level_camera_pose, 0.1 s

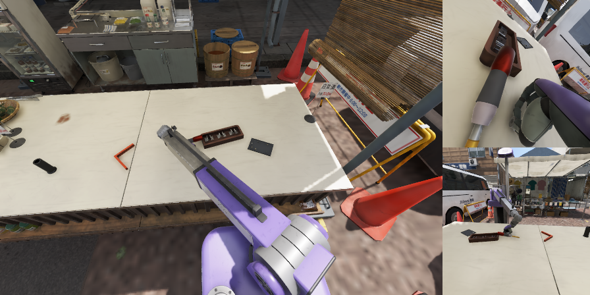R -189 899 604, 0 100 -1, 99 0 -13, 0, tips 18 43 102, 20 54 102, 7 32 77, -8 29 70, -16 30 60. Base. Head -5 54. Camera 1653, 0 81 59, 100 0 0
R453725401500600499599500487000t500500500i500500500m500500500r500500500l500500500 B500500500 E500500

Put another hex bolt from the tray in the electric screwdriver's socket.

Rt501505498i501496498m500499496r500499496l501500498
